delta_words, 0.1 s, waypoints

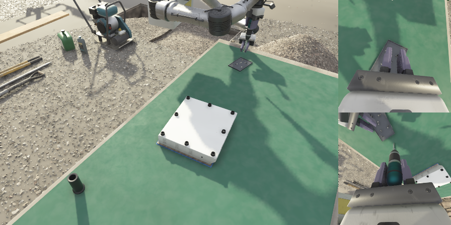R 450 564 1260, -1 100 1, 42 1 -91, 31. L 482 773 1370, -38 49 -78, -89 4 46, 17. Base. Camera 878, 0 70 71, 100 1 0

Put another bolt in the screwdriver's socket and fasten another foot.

R left 12 down 3 near 36 cw 3 close 31 L right 2 down 4 near 2 tipaway 4 cw 8 tipright 3 close 7 B500500500
